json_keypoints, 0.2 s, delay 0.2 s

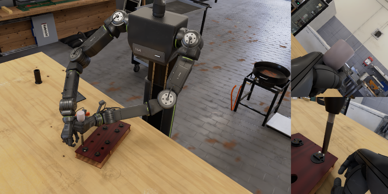R 580 -126 800, -10 37 -92, 97 26 -1, 2, tips 14 29 90, 15 51 92, 5 36 62, -9 34 55, -18 33 50. L 612 -119 980, 50 -86 9, -86 -51 -10, 0, tips 29 -53 86, 16 -30 59, 5 -29 59, -8 -25 56, -18 -24 54. Base. Camera 1280 594 1787, -73 -37 -57, -50 86 8
{"right": {"points": [592.2, -170.1, 910.9, 568.8, -129.1, 800.0, 590.4, -123.3, 799.9], "thumb": [14.3, 28.5, 90.3], "index": [15.0, 50.7, 91.6], "middle": [5.3, 36.3, 61.9], "ring": [-8.8, 33.7, 55.5], "little": [-18.0, 33.1, 50.1]}, "left": {"points": [552.5, -15.9, 968.3, 603.9, -124.3, 978.5, 621.0, -114.2, 980.6], "thumb": [29.5, -53.4, 86.2], "index": [16.5, -30.0, 59.0], "middle": [5.0, -28.7, 58.8], "ring": [-7.9, -25.4, 55.5], "little": [-18.0, -24.4, 53.9]}, "base": [0.0, 0.0, 0.000]}

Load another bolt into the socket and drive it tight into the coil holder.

{"right": {"points": [609.9, -190.0, 893.1, 587.6, -149.5, 781.7, 609.4, -143.8, 781.8], "thumb": [14.2, 28.4, 90.1], "index": [15.0, 50.7, 91.8], "middle": [5.2, 36.5, 62.1], "ring": [-8.8, 33.6, 55.5], "little": [-17.4, 33.2, 49.4]}, "left": {"points": [553.5, -17.4, 956.8, 604.9, -125.9, 965.7, 622.0, -115.8, 967.7], "thumb": [28.3, -55.5, 85.2], "index": [17.8, -39.1, 46.2], "middle": [5.3, -36.9, 48.0], "ring": [-9.0, -34.5, 43.7], "little": [-18.5, -32.6, 38.0]}, "base": [0.0, 0.2, 0.000]}
